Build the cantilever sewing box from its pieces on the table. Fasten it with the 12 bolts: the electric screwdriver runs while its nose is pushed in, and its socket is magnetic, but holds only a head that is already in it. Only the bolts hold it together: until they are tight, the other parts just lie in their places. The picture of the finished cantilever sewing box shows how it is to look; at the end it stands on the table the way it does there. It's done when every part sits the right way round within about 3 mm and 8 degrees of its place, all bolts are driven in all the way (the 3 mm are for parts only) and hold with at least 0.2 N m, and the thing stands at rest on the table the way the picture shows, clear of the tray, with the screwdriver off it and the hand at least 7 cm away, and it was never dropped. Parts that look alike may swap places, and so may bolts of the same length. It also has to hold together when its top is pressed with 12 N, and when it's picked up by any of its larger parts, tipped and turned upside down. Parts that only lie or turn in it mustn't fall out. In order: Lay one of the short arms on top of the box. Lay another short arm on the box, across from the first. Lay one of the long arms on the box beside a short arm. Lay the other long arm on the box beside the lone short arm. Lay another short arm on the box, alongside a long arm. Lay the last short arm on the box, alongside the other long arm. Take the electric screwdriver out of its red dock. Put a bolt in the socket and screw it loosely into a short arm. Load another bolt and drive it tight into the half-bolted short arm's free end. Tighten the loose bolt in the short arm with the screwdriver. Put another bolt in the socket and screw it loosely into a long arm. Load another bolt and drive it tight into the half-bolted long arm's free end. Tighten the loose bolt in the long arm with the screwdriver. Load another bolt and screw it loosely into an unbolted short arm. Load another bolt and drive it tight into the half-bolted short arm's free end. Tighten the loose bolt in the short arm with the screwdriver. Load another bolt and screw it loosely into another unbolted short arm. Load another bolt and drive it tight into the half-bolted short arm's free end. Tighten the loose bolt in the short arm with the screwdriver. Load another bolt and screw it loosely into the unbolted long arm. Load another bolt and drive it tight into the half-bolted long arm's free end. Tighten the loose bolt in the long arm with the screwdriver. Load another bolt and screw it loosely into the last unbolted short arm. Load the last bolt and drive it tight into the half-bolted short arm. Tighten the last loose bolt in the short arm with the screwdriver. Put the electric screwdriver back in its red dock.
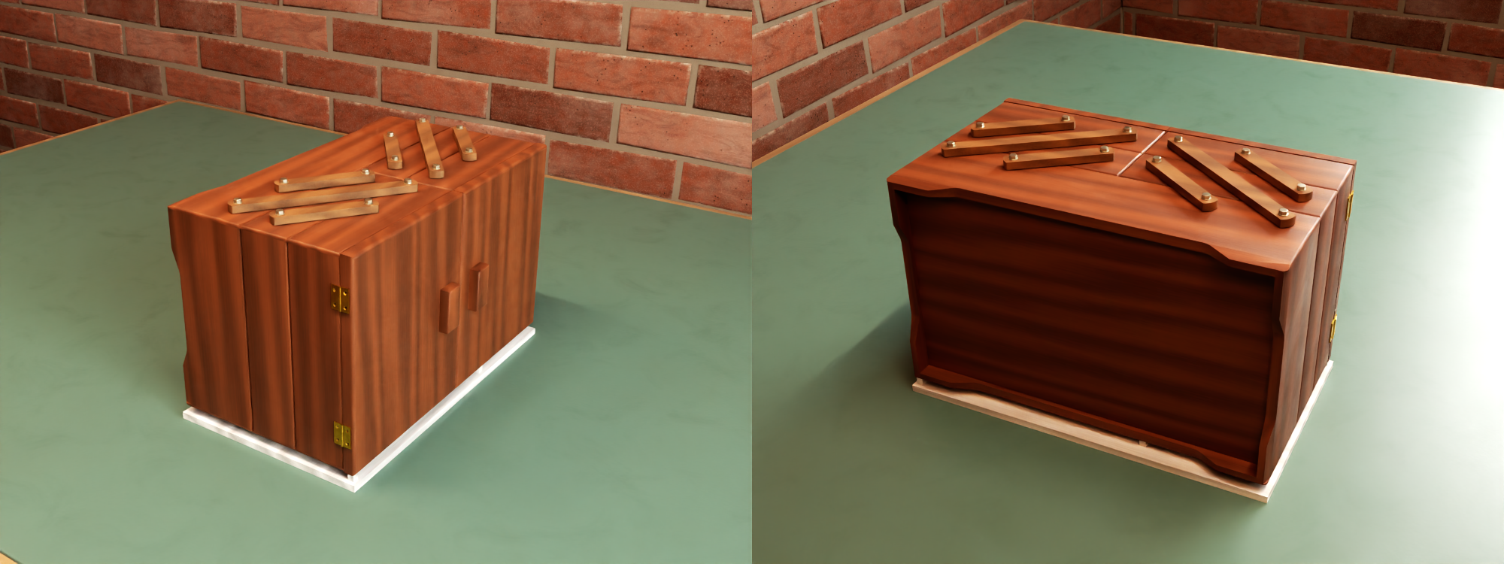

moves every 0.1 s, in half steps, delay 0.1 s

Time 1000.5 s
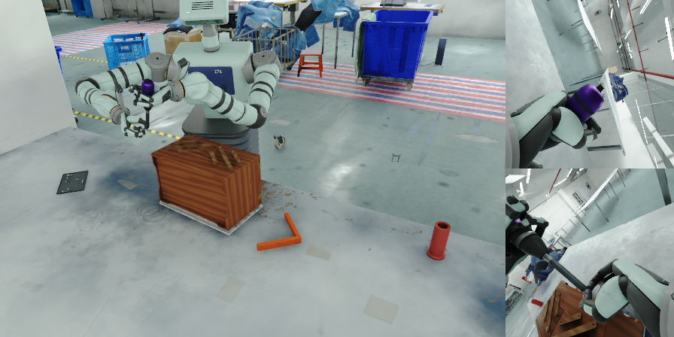C530 R413622528598514488484535408000t515534589i516545590m506538553e333614617 L410584510405468496510457589000t511463596i517473598m505463569e496633577

hold
hold
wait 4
Rt501507496i501495498
Rt500501500i500499500 L502496502
Rt500499500i500501500
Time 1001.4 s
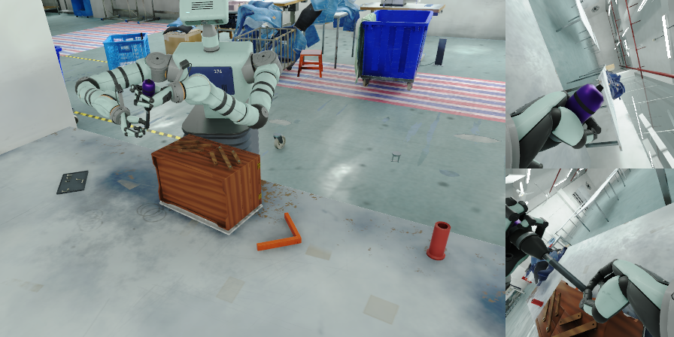C530 R413622528598514488484535408000t515534590i516545591m506538553e333614617 L410584510405468497511457590000t511463596i517473598m505463569e496633577

Rt500498500i500502500 L502496504
Rt500497500i500503500
Rt500497500i499503500
Rt500496500i499504500
Rt501496500
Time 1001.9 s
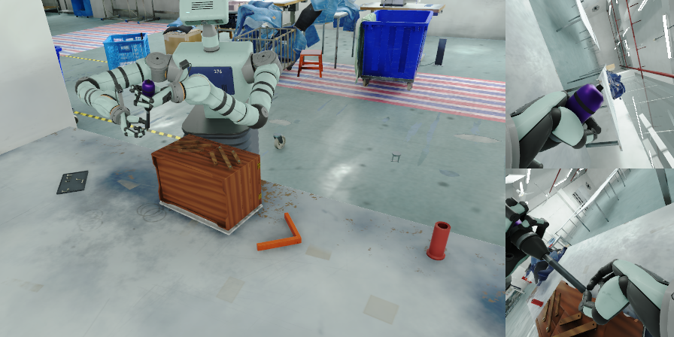C530 R413622528598514488484535408000t515530590i515548590m506538553e333614617 L410585510405468497511457589000t511463596i517473597m505463569e496633577

Rm500499504
Rt500498501i500502501m500500505 Li504519485
Rm500500505
Rm500500505
Rm500500504
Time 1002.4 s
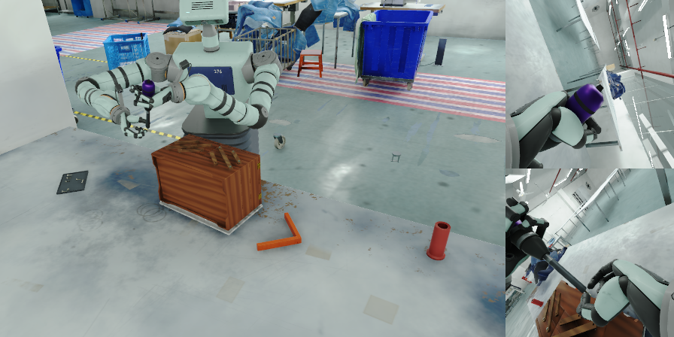C530 R413622528598514488484535408005t515527591i515551591m506537558e333614617 L410585510405468497511457589000t511463596i517473598m505463569e496633577

Rm500499504 Li504520484
hold
hold
hold
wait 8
L502494504
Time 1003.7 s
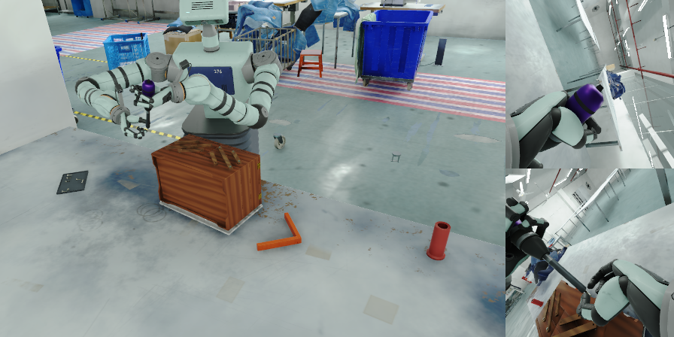C530 R413622528598514488484535408004t515527591i515552591m506536562e333614617 L410585510405468497511457589000t511463596i517473598m505463569e496633577

R498496504 L504490502
R492494502498500500500 L506486500
R488494501496500504500 L512478497498500498500
R488494497493498512500 L518470495494498496500
R501494486487496521500 L536468496490494493500
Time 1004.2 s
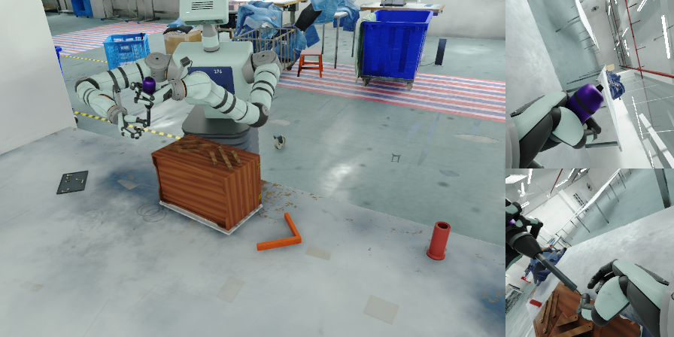C530 R410622527598517488483531407004t515527591i515552591m506536562e332614617 L411581509405469497510459590000t511463596i517473598m505463569e497630576

R519496479483496525500 L556468499487492487500
R533498476482496529500 L572478504483492485500e556494493
R539498478482496531500 L583488512479492485500
R541500480482498531500 L585502515479490483500
R541502480482498529500 L579514518479490483500
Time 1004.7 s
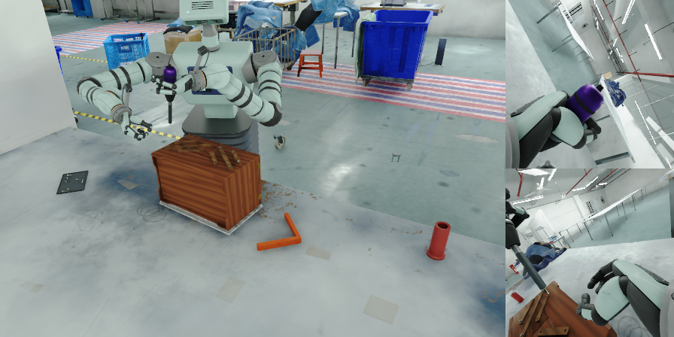C530 R417624520590541487481510402004t515527591i515552591m506536562e339611609 L431578509402481492497473596000t511463596i517473597m505463569e512631575

R541500480482496529500 L573528520479492483500
R541502480482496531500 L567538522479492483500
R543502478480496531500 L557544521481492483500
R545500480480496529500 L543548518483494485500i504519485
R541500482482496529500 L525544515487496489500
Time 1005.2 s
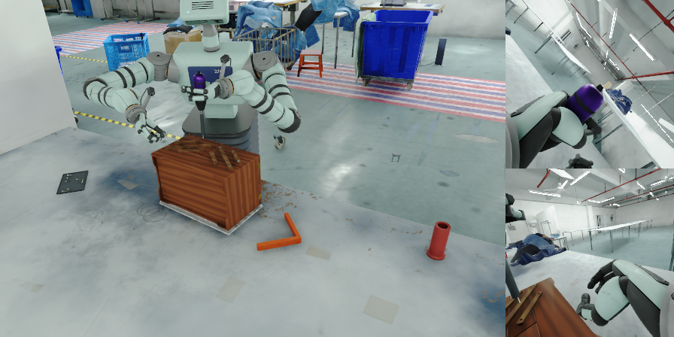C530 R428626513576562481486487402004t515527591i515552591m506536562e349610600 L448589514401494486486493599000t511463596i517473597m505463569e528641582

R535500482483496527500 L511536511492498492500
R527500486487498519500 L502524508
R518500493491500513500 L500512506i504520484
L498504504
R502496502498500502500
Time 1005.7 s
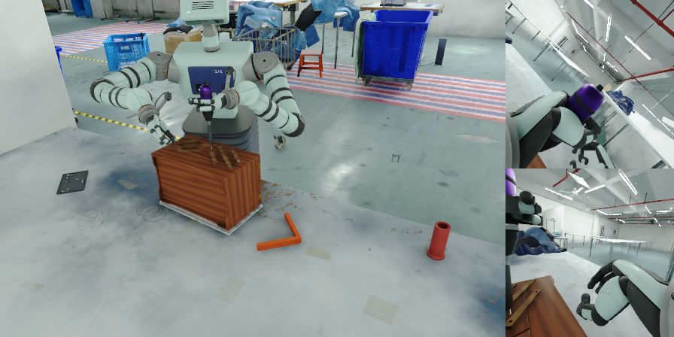C530 R434627509565572476491475403004t515527591i515552591m506536562e356610596 L449596515401496485485497599000t511463596i517473598m505463569e530646585

Li505520483
hold
hold
Li504519484
hold
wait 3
